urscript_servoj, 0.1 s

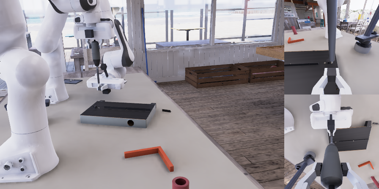R joints 31 -8 30 128 5 57 0, 304 91 328, 2 3 -100, 85 -53 0, 38. L joints 4 24 9 147 71 83 10, 312 103 113, -50 -86 -11, -87 50 0, 0. Camera 260 -1189 486, 19 93 -31, 98 -21 -4
servoj([0.5349, -0.1375, 0.5238, 2.2258, 0.0828, 0.9974, -0.0008]) # right
rq_move(135) # right
servoj([0.0744, 0.4264, 0.1513, 2.5631, 1.2357, 1.4514, 0.1697]) # left
rq_move(255) # left

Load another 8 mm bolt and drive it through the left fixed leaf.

servoj([0.5352, -0.1412, 0.5233, 2.2265, 0.0846, 0.9998, -0.0019]) # right
rq_move(255) # right
servoj([0.0731, 0.4258, 0.1499, 2.5640, 1.2334, 1.4523, 0.1691]) # left
rq_move(247) # left
